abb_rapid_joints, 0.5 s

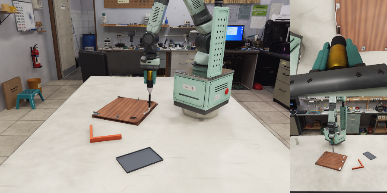R joints -58 24 -13 142 21 16 83, 204 191 173, 0 1 -100, 84 55 0, 34. Camera -596 1012 487, 67 -66 -33, -70 -72 1
MoveAbsJ [-58.4,24.1,-12.8,141.5,20.8,15.7,83.4], vmax, fine, tool0;
g_MoveTo 34.4;

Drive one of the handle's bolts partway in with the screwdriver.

MoveAbsJ [-58.1,24.3,-12.7,141.2,20.9,15.7,83.2], vmax, fine, tool0;
g_MoveTo 0.5;
